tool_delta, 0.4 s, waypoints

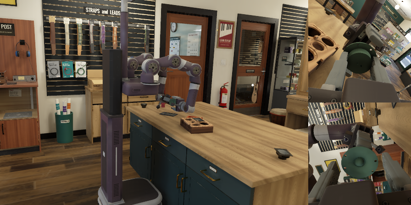R 165 369 1912, -43 0 90, 0 100 0, 80. L 153 368 1940, 42 -1 -91, -79 -49 -36, 43. Base. Camera 554, 1 19 98, 100 -3 0

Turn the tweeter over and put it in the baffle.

R500500502500500500500 L500500500500500500490 B500500500
